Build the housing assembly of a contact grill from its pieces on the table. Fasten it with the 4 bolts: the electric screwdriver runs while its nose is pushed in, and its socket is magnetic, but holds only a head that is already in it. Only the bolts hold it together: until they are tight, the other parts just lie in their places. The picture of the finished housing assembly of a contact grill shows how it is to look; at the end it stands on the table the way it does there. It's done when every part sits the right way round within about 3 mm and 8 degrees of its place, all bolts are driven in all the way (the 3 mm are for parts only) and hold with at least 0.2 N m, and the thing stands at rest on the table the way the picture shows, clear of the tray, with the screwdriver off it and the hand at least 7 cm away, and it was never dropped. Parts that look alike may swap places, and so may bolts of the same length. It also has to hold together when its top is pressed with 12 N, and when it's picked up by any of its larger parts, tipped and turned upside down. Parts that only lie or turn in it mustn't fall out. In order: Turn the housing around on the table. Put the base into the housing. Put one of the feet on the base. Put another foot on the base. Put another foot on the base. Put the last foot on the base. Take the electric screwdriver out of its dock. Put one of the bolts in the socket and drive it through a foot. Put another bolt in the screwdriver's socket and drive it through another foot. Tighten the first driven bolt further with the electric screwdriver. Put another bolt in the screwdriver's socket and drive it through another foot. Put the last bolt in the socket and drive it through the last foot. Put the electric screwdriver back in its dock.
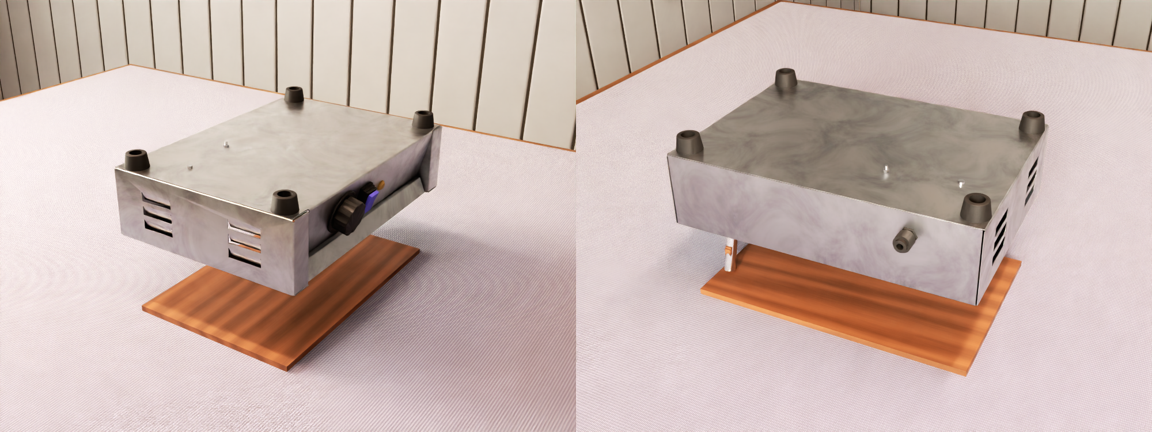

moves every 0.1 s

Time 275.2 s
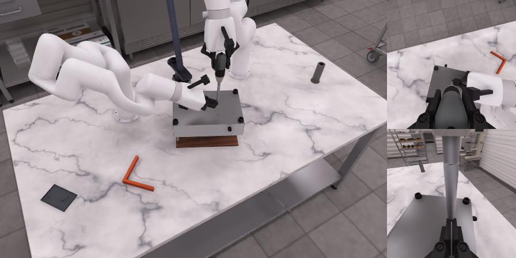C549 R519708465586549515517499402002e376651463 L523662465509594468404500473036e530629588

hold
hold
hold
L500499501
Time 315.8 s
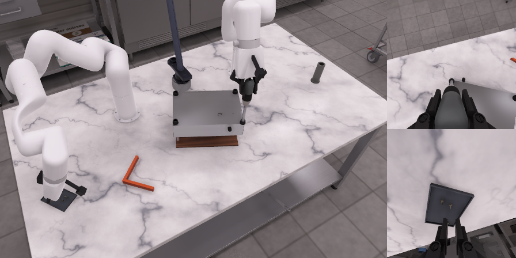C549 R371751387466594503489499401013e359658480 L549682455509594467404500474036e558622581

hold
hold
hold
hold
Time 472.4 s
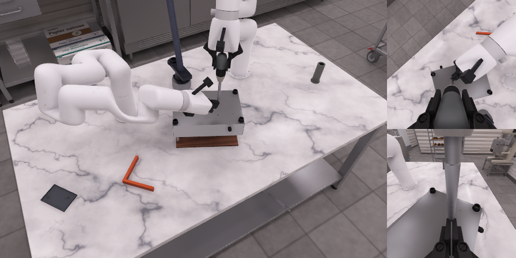C549 R521708464576549543550499413002e372674450 L524662465494596471403501523036e556622585

L499500500501510500500
L500499501501510500500
L500499501501510500500
L500500501501510500500
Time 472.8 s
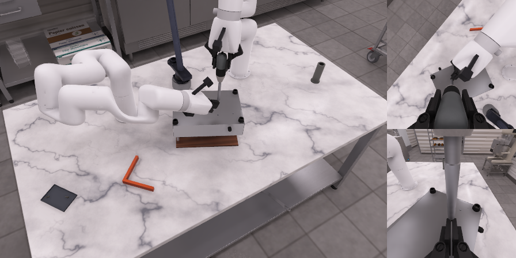C549 R521708464576549543550499413002e372674450 L523662466490596473407501538036e556622585

L500500500501510500500
L500500500501508500500
hold
L500500501501501500500
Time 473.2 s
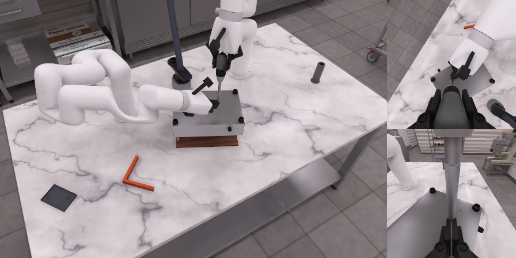C549 R521708464576549543550499413002e372674450 L523662465487596474412501548036e557622584

hold
hold
hold
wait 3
L500500500501503500500
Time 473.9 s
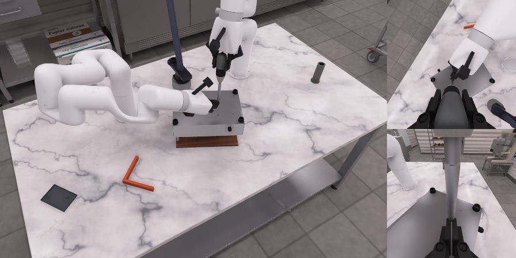C549 R521708464576549543550499413002e372674450 L523662466487596474412501548036e557622584

L500500500501507500500
L500500500501510500500
L499500500501511500500
L500500501501510500500
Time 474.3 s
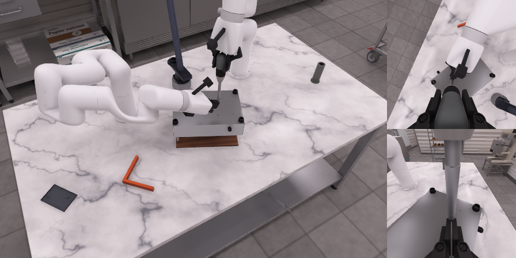C549 R521708464576549543550499413002e372674450 L523662465483596477420501561036e557622583

R500500500 L500500501501510501500
L500499501501510500500
L499500500501510500500
L499499501501510500500
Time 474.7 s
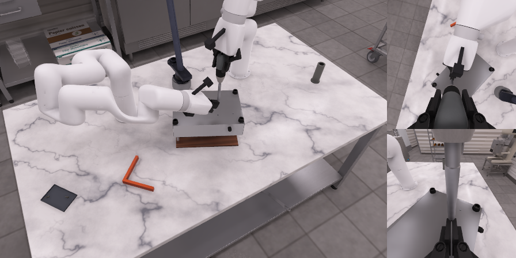C549 R521708464576549543550499413002e372674450 L523663466480596479429501571036e557622582

L500500501501510500500
L500500501501507500500
hold
hold
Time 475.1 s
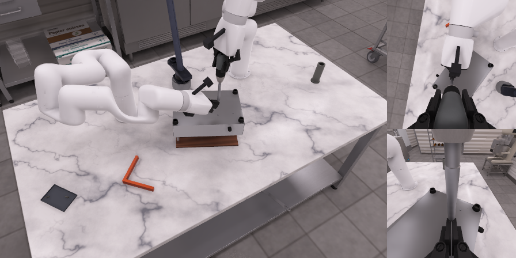C549 R521708464576549543550499413002e372674450 L523663466478596481436501577036e558622581

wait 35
R500500500500500500514
R500500500500500500507
hold
hold
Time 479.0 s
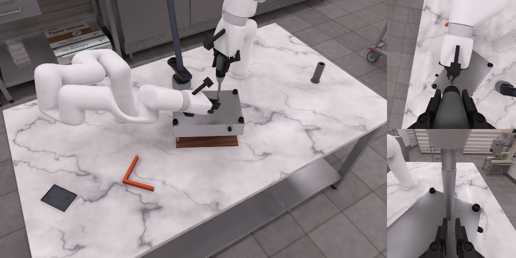C549 R521708464576549543550499413013e372674450 L523663466478596482436500577036e558622580

hold
R499502500
R497504499
R497503498
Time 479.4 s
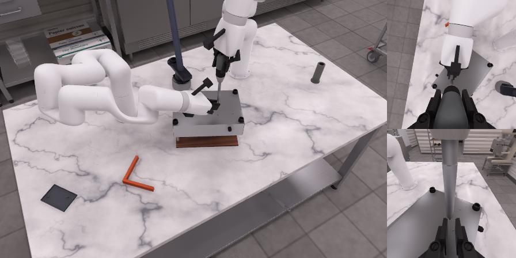C549 R520708464576549543550499413013e372674451 L523663466478596482436500577036e558622580

hold
R500500500
hold
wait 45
R498500498500500501500 L498499501
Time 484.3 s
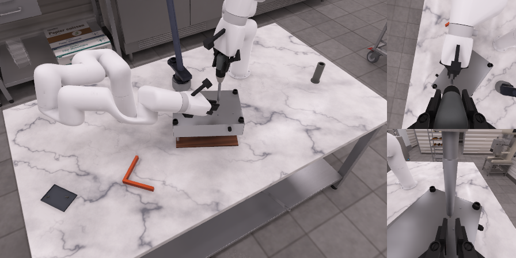C549 R520709464575549543550499413013e372674451 L523663466478596482436500577036e558622580

R494499495499501502500 L494499504
R487497489498503504500 L487499509
R477496483497505507500 L479498514
R469496476496506509500 L473500519
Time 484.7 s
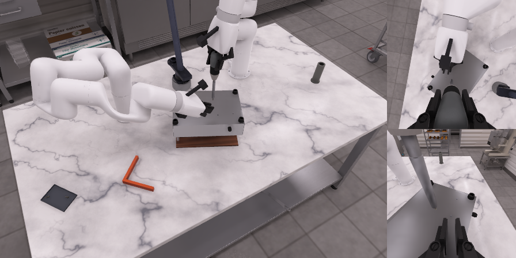C549 R512707458574557537545499411013e367671457 L516663470478596482436500577036e557622583

R463497472495506511500 L467502523
R459500468495507512500 L463504525
R458502466496507512500e485493530 L461507526
R460504465496506512500 L462508526
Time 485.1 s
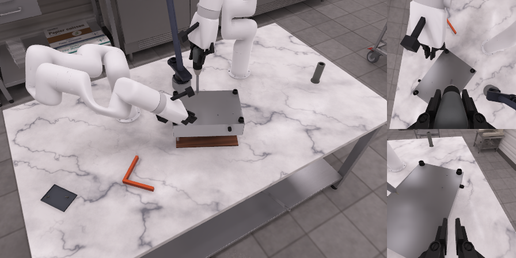C549 R495708444567570525535500406013e359667471 L500666481479596482436500577036e555622589

R462504462496506512500 L464508526
R462505463496506512500 L465509526e501501510
R460506464497506512500 L466511525
R460508469498506511500 L471512522
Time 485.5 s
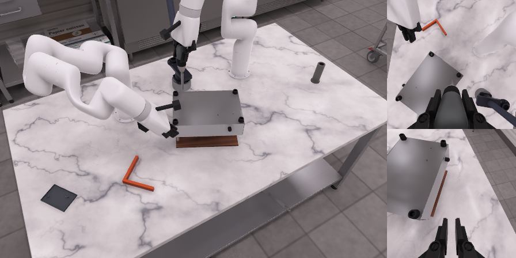C549 R479710428556582515527500404013e357662479 L485670491479596482436501577036e555622593

R458508469497507511500e501490514 L476511518
R457510468497507512500 L482509514
R459511470498506512500 L491505506
R458513471498506512500 L496502502
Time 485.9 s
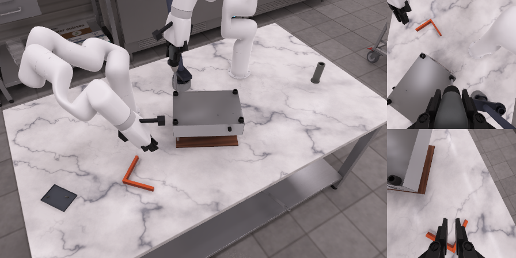C549 R463714416544589508518500402013e358657485 L479674496479596482436501577036e555623594

R457513472499506511500e506489506
R457513475499506511500
R454514478499507512500 L500498500
R454514482499506512500e505491506
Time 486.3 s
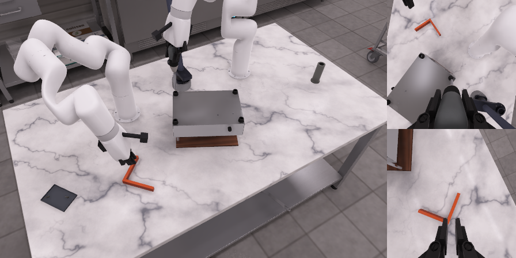C549 R442721404527596502508500400013e361652488 L478674496479596482436500577036e555623594

R453515483499506512500
R451516484499507512500
R453516487500506512500
R453516489500507512500
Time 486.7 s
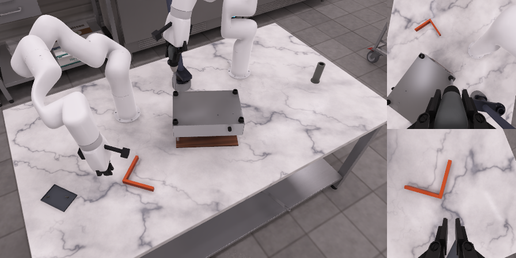C549 R421727397510599500498500400013e364648490 L478674496479596482436500577036e555623594

R453517491500507512500e506493500
R453518494501506512500
R451521496501507512500
R453521496501507512500
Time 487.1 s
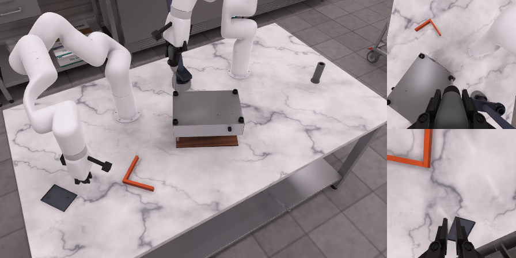C549 R400736395493600501488500401013e366645490 L478674496479596482436500577036e555623594

R452523496502507512500
R455523494502507513500
R460524495502507513500
R467521495502506511500
